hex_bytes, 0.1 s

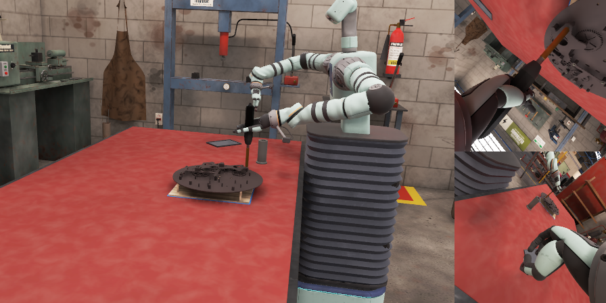R 165 349 2221, 0 100 0, -17 0 -99, 1, tips 15 29 90, 15 50 92, 6 37 62. L 55 301 1488, -86 13 -49, 46 -23 -86, 0, tips 20 -58 97, 17 -61 105, 4 -33 103. Base. Camera 501, 1 25 97, 100 -5 0

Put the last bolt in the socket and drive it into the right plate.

800800800800800800FBD800800800800800800800800800801807805800800800FFF800800800800800800800800800800800800
